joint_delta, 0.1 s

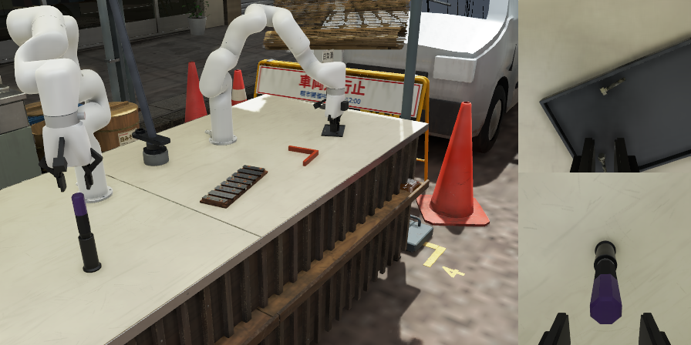R joints 19 -6 -51 116 -5 68 12, 435 -587 257, 0 0 -100, -68 -73 0, 54. L joints -19 25 -24 121 16 37 128, 425 674 40, 0 0 -100, -5 100 0, 15. Camera 1492 -1143 757, -58 70 -41, 78 63 -3

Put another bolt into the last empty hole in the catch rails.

L508503493501507498536496
